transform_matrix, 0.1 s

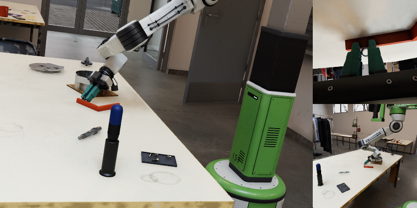R 723 -103 30, 58 41 -71, -58 82 -1, 16. Base. Camera 1056 1662 553, -33 -90 -27, -94 30 17
matrix: -0.572 -0.579 0.580 0.723 -0.414 0.815 0.405 -0.103 -0.708 -0.008 -0.706 0.030; gripper: 0.016
base: 0.000 0.000 0.000

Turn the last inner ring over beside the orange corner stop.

matrix: -0.579 -0.579 0.574 0.723 -0.418 0.815 0.401 -0.103 -0.701 -0.008 -0.714 0.032; gripper: 0.014
